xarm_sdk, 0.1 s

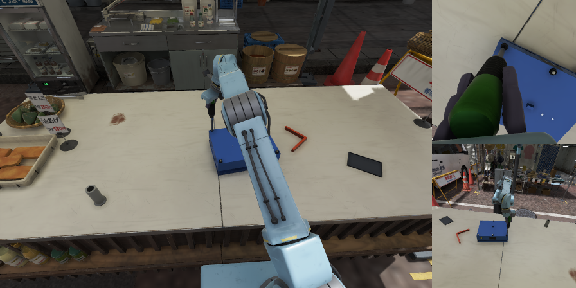R 796 148 257, 24 23 -94, 71 -70 2, 30. Base. Camera 21 180 789, 69 -4 -72, -6 -100 0
arm.set_servo_cartesian([796.3, 148.0, 256.7, 179.1, -19.3, 45.5])
arm.set_gripper_position(358)
base.move(0.0, 0.0, 0.0)

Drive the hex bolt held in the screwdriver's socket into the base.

arm.set_servo_cartesian([792.2, 145.2, 257.7, 179.3, -19.2, 45.5])
arm.set_gripper_position(2)
